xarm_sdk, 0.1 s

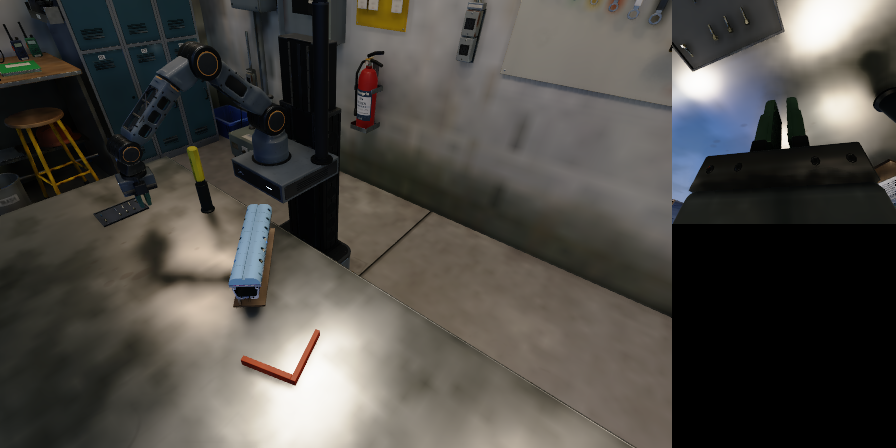R 552 -45 841, -1 -11 -99, -98 18 -1, 11. Base. Camera 835 1017 1476, -60 -51 -62, -66 75 2
arm.set_servo_cartesian([551.6, -44.6, 840.6, -179.7, -6.4, -100.2])
arm.set_gripper_position(99)
base.move(0.0, 0.0, 0.0)

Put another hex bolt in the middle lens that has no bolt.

arm.set_servo_cartesian([549.0, -92.3, 822.5, -179.8, -7.4, -95.7])
